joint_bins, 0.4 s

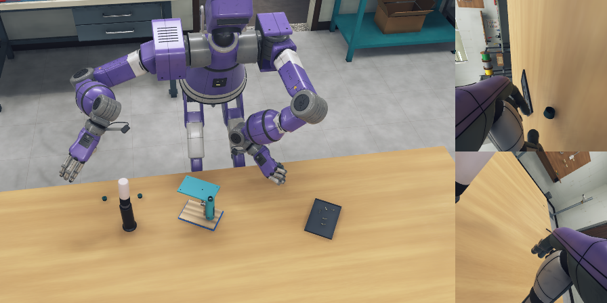R joints 14 67 29 126 32 -99 32, 391 -513 188, -18 -38 -91, 88 -48 3, 96, tips 15 -12 123, 21 105 125, 4 106 125, -13 106 122. L joints 117 12 -137 122 45 -115 103, 398 185 35, 4 82 -57, -100 3 -2, 16, tips 17 -25 106, 17 -68 107, 6 -44 74, -10 -40 66. Torso joints 380. Base. Camera 1502 -246 1362, -68 13 -72, 17 99 3

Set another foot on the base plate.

128 128 128 128 128 128 128 255 128 128 128 128 128 128 128 128 128 128 128 128 120 122 129 117 127 128 128 43 128 128 128 128 128 128 128 128 128 128 128 128 128 128 128 128
